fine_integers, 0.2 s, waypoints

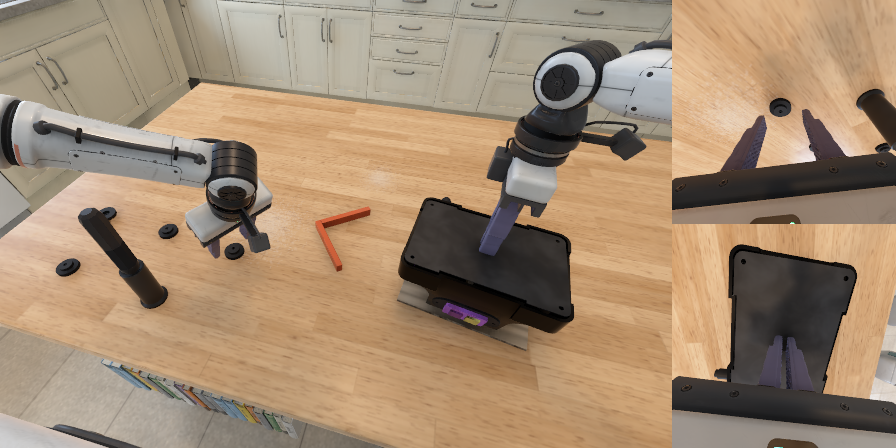R 530 -133 141, -5 0 -100, -98 17 5, 7. L 489 329 51, 21 37 -91, -86 50 0, 58. Base. Head 15 47. Camera 147 21 541, 66 18 -73, 26 -97 0
53034,-13317,14102,19994,-23716,-594,738,48871,32879,5123,-13665,23806,3039,5821,0,0,0,2611,8206

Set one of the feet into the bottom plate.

53145,-13332,14104,19992,-23719,-585,0,48824,32842,5195,-13667,23801,3038,5820,1,-7,-2,2566,8205
